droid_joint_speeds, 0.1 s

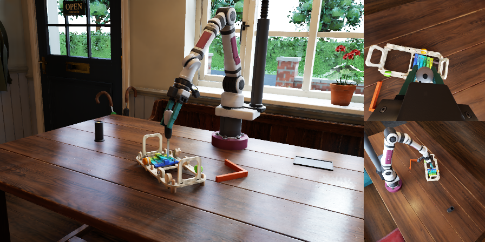R joints 11 13 124 -25 22 26, 399 -107 171, 39 -19 -90, -44 -90 0, 35. Camera 1375 488 471, -85 -46 -24, -49 87 3

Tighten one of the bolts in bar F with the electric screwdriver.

[0.02, 0.01, 0.00, 0.08, 0.00, -0.10, 0.99]
